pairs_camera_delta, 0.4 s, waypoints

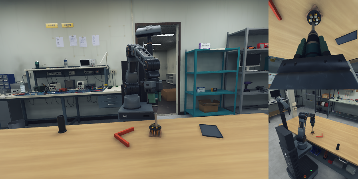R 112 57 710, 10 99 6, 72 -11 69, 36. Base. Camera 369, -4 -99 -15

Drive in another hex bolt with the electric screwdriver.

position x=-11 y=+25 z=+34 rotation rx=-9.8 ry=+1.3 rz=-3.6 grip=-36 | base forward=+0 left=+0 turn_left=+0.0
